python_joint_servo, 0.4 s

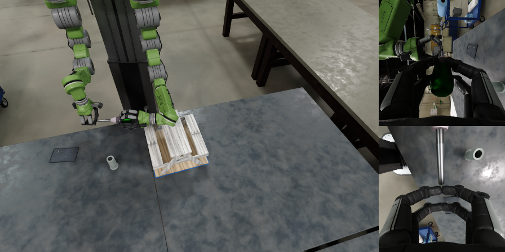R joints -15 -18 70 66 105 165 120, 455 -96 1001, 0 0 -100, 100 0 0, 0, tips 18 -6 130, 18 7 130, -18 5 129, -18 -5 129. L joints 17 -11 42 54 136 -134 -46, 455 58 1014, 1 -100 -4, 0 4 -100, 9, tips 19 12 143, 18 -13 143, -18 -12 143, -18 13 143. Torso joints 791. Base. Camera 1208 404 1909, -62 1 -78, 0 100 0
right.servo_j([-0.264, -0.323, 1.226, 1.158, 1.829, 2.880, 2.094])
right.gripper.move(0.000)
right.move_thumb(0.018, -0.006, 0.130)
right.move_index(0.018, 0.007, 0.130)
right.move_middle(-0.018, 0.005, 0.129)
right.move_ring(-0.018, -0.005, 0.129)
left.servo_j([0.290, -0.192, 0.736, 0.940, 2.375, -2.339, -0.811])
left.gripper.move(0.009)
left.move_thumb(0.019, 0.012, 0.143)
left.move_index(0.018, -0.013, 0.143)
left.move_middle(-0.018, -0.012, 0.143)
left.move_ring(-0.018, 0.013, 0.143)
torso.move(0.791)
base.move(0.000, 0.000, 0.000)

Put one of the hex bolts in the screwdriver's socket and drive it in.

right.servo_j([-0.266, -0.323, 1.225, 1.158, 1.828, 2.881, 2.095])
right.move_thumb(0.018, 0.000, 0.128)
right.move_index(0.016, -0.011, 0.114)
right.move_middle(-0.018, -0.009, 0.121)
right.move_ring(-0.018, 0.009, 0.121)
left.servo_j([0.288, -0.191, 0.736, 0.939, 2.378, -2.341, -0.809])
left.gripper.move(0.000)
left.move_thumb(0.018, -0.004, 0.134)
left.move_index(0.018, 0.015, 0.128)
left.move_middle(-0.018, 0.013, 0.128)
left.move_ring(-0.018, -0.015, 0.127)
